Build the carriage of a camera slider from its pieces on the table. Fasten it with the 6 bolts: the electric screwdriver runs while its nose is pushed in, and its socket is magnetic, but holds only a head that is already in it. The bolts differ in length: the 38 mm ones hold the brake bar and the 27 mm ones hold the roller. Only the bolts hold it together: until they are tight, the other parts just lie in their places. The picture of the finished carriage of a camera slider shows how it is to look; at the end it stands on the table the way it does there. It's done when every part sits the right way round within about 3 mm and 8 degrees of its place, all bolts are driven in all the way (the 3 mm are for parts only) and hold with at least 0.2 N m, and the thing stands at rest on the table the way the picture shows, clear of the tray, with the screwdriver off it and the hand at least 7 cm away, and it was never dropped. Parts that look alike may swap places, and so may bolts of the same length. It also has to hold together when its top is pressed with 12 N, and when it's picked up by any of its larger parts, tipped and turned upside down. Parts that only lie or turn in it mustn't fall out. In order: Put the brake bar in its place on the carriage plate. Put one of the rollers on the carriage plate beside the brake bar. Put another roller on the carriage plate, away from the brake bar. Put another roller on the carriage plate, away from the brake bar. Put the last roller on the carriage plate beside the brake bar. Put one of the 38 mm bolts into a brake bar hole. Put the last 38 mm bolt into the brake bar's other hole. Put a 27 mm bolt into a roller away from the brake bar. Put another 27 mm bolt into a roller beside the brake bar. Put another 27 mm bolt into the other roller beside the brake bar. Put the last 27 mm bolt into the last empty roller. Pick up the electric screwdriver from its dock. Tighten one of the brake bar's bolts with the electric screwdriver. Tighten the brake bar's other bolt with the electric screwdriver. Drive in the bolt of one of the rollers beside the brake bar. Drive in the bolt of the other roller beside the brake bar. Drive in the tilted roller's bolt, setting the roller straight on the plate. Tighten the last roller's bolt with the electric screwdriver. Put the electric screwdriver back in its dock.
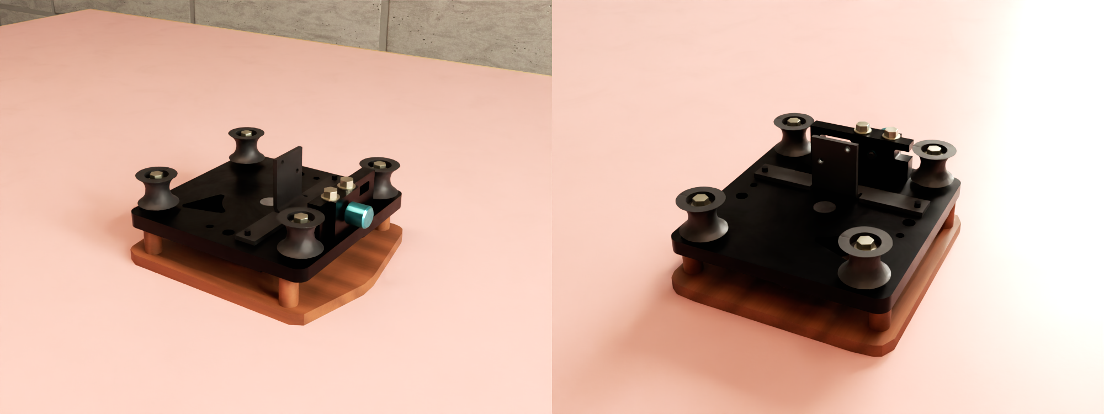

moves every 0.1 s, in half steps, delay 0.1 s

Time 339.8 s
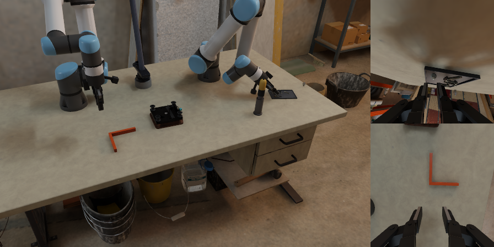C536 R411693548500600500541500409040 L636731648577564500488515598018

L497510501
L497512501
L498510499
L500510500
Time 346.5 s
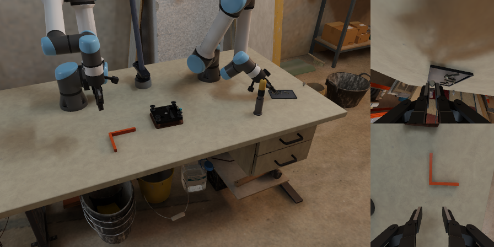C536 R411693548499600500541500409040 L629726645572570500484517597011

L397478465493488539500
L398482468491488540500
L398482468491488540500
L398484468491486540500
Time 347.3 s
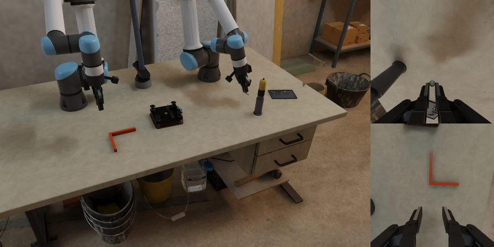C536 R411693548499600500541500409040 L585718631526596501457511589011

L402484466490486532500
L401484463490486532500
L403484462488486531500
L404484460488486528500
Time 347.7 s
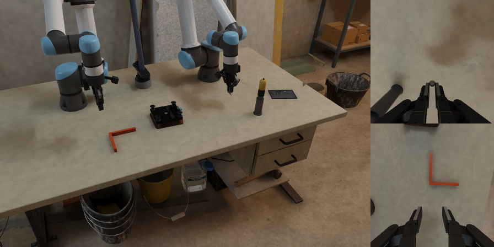C536 R411693548499600500541500409040 L563715624505600495445507583011

L401484460486486527500
L402482459485486526500
L404480460482484522500
L404480460482484522500
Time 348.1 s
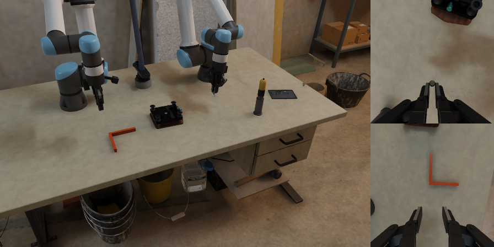C536 R411693548499600500541500409040 L541711615489598486435504576011

L402480459482486522500
L405482458481486521500
L406484457481486521500
L405484458482486522500
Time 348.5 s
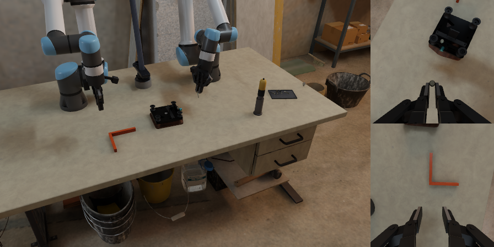C536 R411693548499600500541500409040 L520706607478593472426503567011

L405488461484488523500
L409498463482488522500
L424512469485490519500
L455526481491496513500
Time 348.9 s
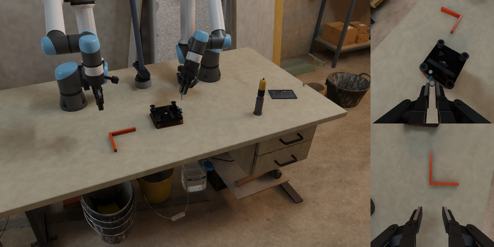C536 R411693548499600500541500409040 L500705599469586460420499559011

L484530491
L498520496498500503500
hold
hold
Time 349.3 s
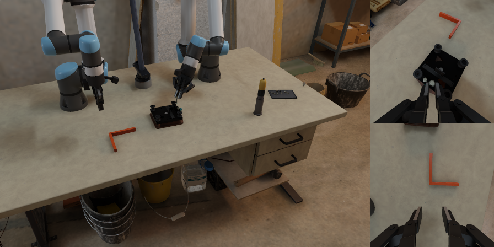C536 R411693548500600500541500409040 L496710598466584457419497559011

hold
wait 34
L500504500
L503516499
L504524498
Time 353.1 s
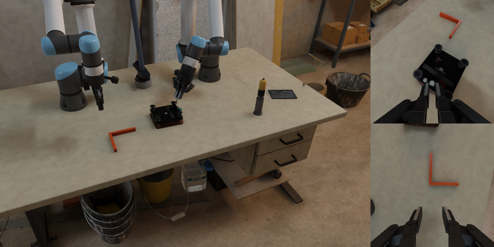C536 R411693548500600500541500409040 L496710598466583457419497559011

L503518499
hold
hold
hold
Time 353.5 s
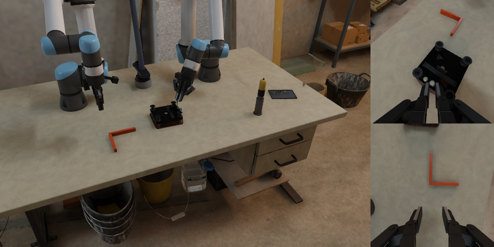C536 R411693548500600500541500409040 L497713597466583457419497559011

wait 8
L498500499
L498502499
L498504499
hold
L500504500
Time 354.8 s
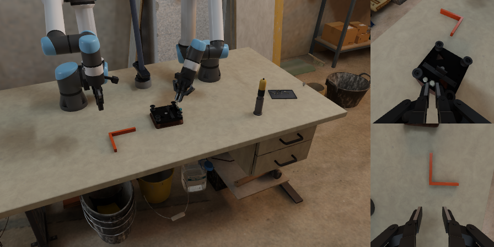C536 R411693548500600500541500409040 L496714597466583457419497559011

L500504500
L498506499
L500500500
hold
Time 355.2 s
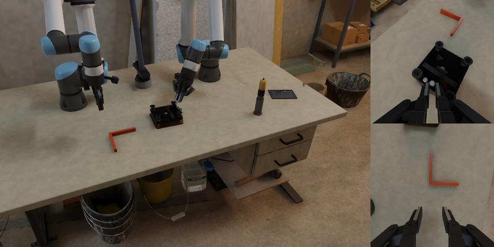C536 R411693548500600500541500409040 L496714597466583457419497559011

hold
hold
hold
hold
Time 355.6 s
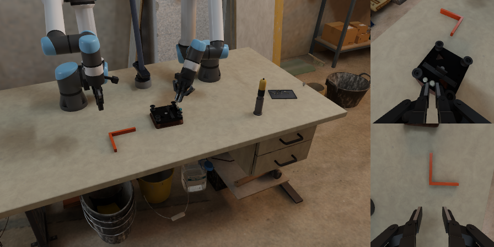C536 R411693548500600500541500409040 L496714597466583457419497559011

hold
hold
L500502500
hold
L500504500
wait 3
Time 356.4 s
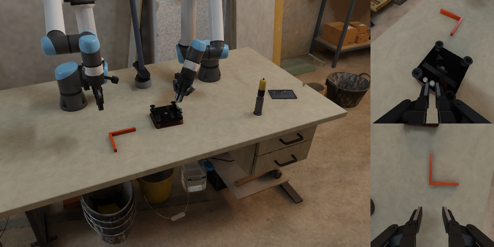C536 R411693548500600500541500409040 L496714597466583457419497559011

hold
hold
hold
hold
L498502499
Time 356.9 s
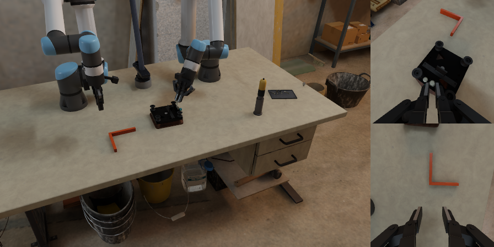C536 R411693548500600500541500409040 L496714597466583457419497559011

hold
L500496500
L500494500
L499496502
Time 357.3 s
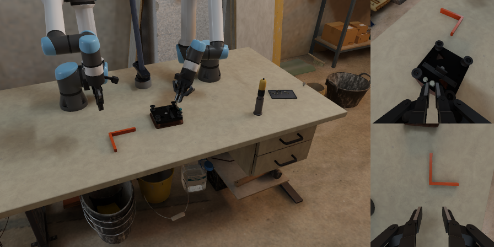C536 R411693548500600500541500409040 L496714597466583457419497559011

hold
L502502501
L502504501
L500504500
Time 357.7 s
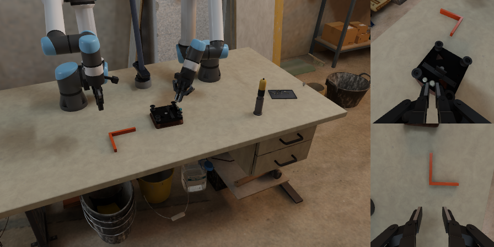C536 R411693548500600500541500409040 L496714597466583457419497559011

hold
L500502500
hold
hold
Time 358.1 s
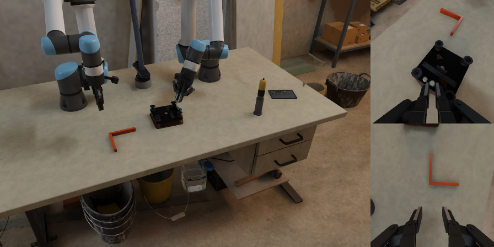C536 R411693548500600500541500409040 L496715597466583457419497559011

hold
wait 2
L500504500
L500506500
L500508500
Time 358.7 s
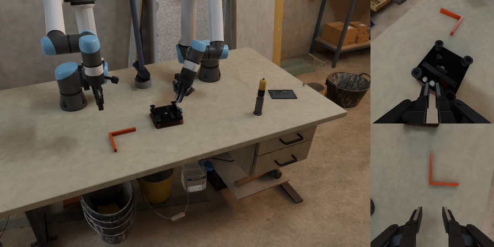C536 R411693548500600500541500409040 L496715597466583457419497559011

L500508500
L500510500
L500508500
L500508500
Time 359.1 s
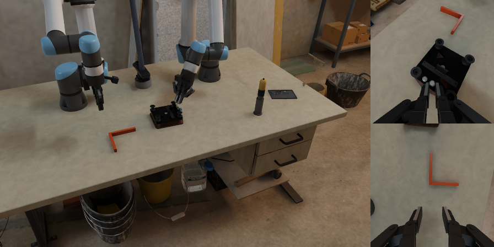C536 R411693548500600500541500409040 L496717598466584457419497559011

L500508500
L500510500
L500508500
L500504500
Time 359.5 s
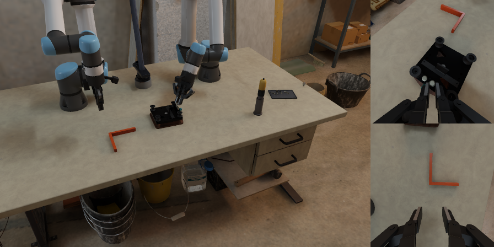C536 R411693548500600500541500409040 L496719598466584457419497559011

L500502500
hold
hold
hold
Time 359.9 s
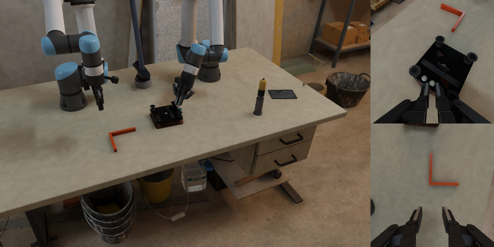C536 R411693548500600500541500409040 L496720598466583457419497559011

hold
L500500500500500500514
L500500500500500500506
hold
hold
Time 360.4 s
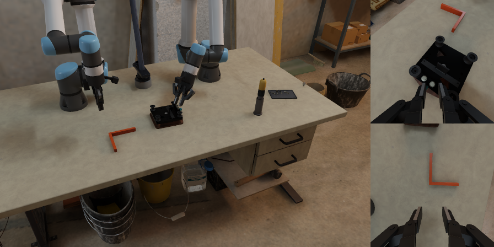C536 R411693548500600500541500409040 L496720598466583457419497559016

hold
hold
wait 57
L501490498500498500500
L504468501502496501500
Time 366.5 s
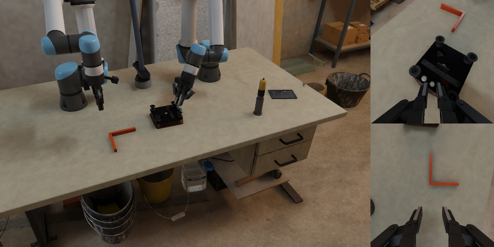C536 R411693548500600500541500409040 L496719597466583457419497558017

L520450502507488505500
L547442506519472508500
L571442510528456512500
L582446511533446516500
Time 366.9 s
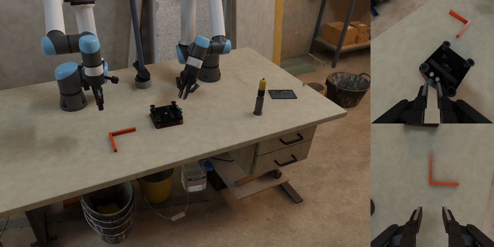C536 R411693548500600500541500409040 L504709598468586459411488544017

L587454512534440514500
L588458510535438512500
L594460509534436511500
L598458510533436508500
